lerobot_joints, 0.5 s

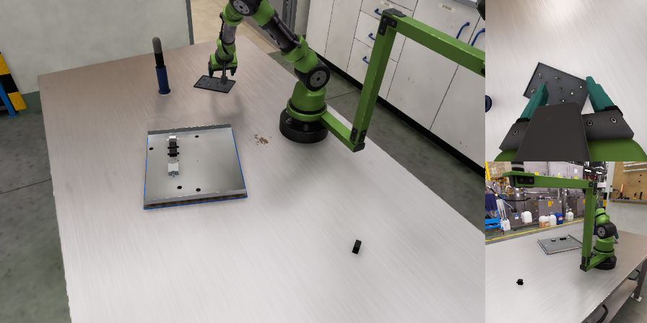R joints 9 38 -57 129 55 4 -5, 136 -397 54, -14 -59 -79, -97 23 0, 76. Camera 634 802 752, -33 -66 -67, -90 44 0
{"j1.pos": 8.7, "j2.pos": 38.2, "j3.pos": -57.0, "j4.pos": 129.2, "j5.pos": 54.9, "j6.pos": 3.7, "j7.pos": -4.7, "grip.pos": 81}

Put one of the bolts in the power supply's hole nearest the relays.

{"j1.pos": 3.3, "j2.pos": 43.9, "j3.pos": -49.1, "j4.pos": 136.6, "j5.pos": 67.2, "j6.pos": -27.6, "j7.pos": 15.0, "grip.pos": 65}
